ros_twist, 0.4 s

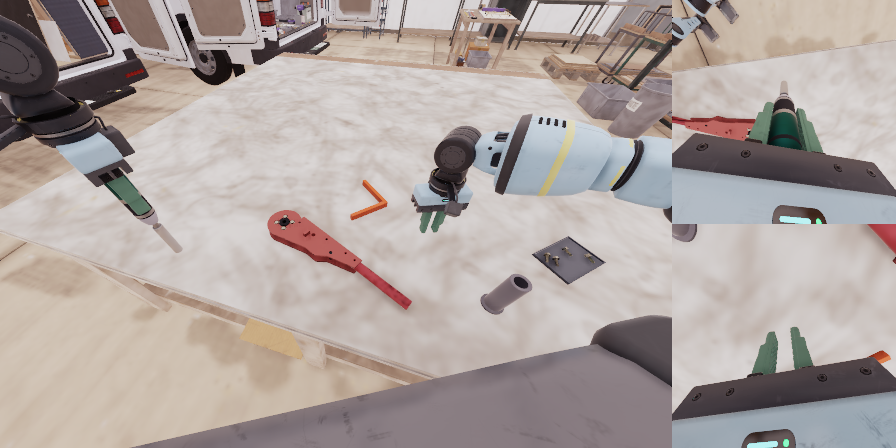R 521 -310 79, -8 -2 -100, 11 99 -3, 20. L 541 279 247, 0 0 -100, 74 68 0, 30. Base. Head -10 49. Camera 203 -14 513, 64 -11 -76, -17 -98 0

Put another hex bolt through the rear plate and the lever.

right_twist: {linear: {x: -0.040, y: -0.183, z: -0.002}, angular: {x: -0.12, y: 0.04, z: -1.39}}
right_gripper: {position: 0.020}
left_twist: {linear: {x: 0.000, y: 0.000, z: 0.000}, angular: {x: 0.00, y: 0.00, z: 0.00}}
left_gripper: {position: 0.000}
cmd_vel: {linear: {x: 0.000, y: 0.000}, angular: {z: 0.000}}
head: {pan: 0.00, tilt: 0.00}
